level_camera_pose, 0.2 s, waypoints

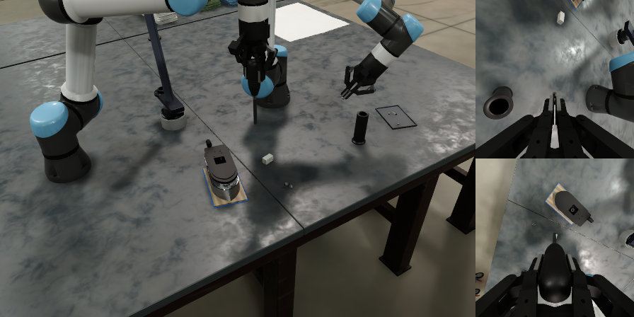R 20 499 1010, -1 100 0, -81 -1 58, 35. L 336 690 1208, -58 81 6, -66 -51 55, 2. Camera 865, -3 62 78, 100 5 0
R505625503499600500419499558035 L584673552442581506434449555002

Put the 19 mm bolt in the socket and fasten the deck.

R505625503499600500419499558000 L574673544431572506451446568000
